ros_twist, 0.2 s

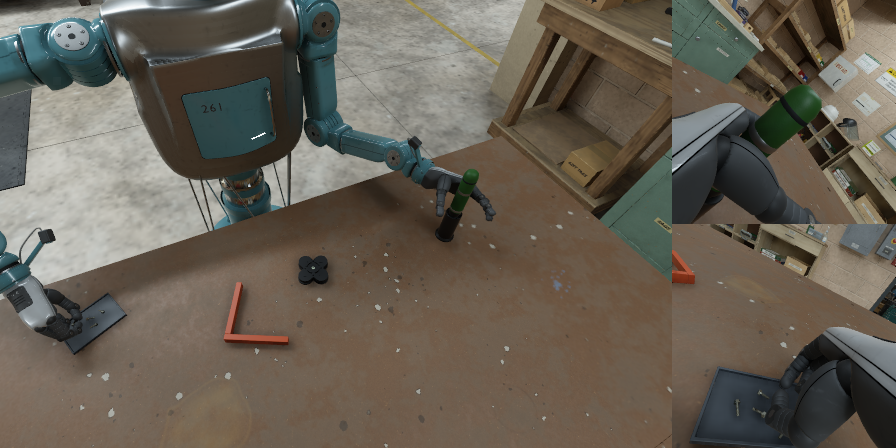R 419 -436 25, 9 32 -94, 99 3 11, 0, tips 18 37 107, 19 57 108, 7 44 74. L 575 384 154, 93 -36 -2, -36 -93 7, 96, tips 15 12 123, 21 -104 125, 4 -106 125. Base. Camera 893 -102 744, -54 28 -79, 43 90 3

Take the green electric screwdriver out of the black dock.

right_twist: {linear: {x: 0.000, y: 0.000, z: 0.000}, angular: {x: 0.00, y: 0.00, z: 0.00}}
right_gripper: {position: 0.000}
right_thumb: {thumb_x: 0.000, thumb_y: 0.000, thumb_z: 0.000}
right_index: {index_x: 0.000, index_y: 0.000, index_z: 0.000}
right_middle: {middle_x: 0.000, middle_y: 0.000, middle_z: 0.000}
left_twist: {linear: {x: 0.019, y: -0.009, z: 0.000}, angular: {x: 0.00, y: 0.00, z: 0.00}}
left_gripper: {position: 0.096}
left_thumb: {thumb_x: 0.000, thumb_y: 0.000, thumb_z: 0.000}
left_index: {index_x: 0.000, index_y: 0.000, index_z: 0.000}
left_middle: {middle_x: 0.000, middle_y: 0.000, middle_z: 0.000}
cmd_vel: {linear: {x: 0.000, y: 0.000}, angular: {z: 0.00}}
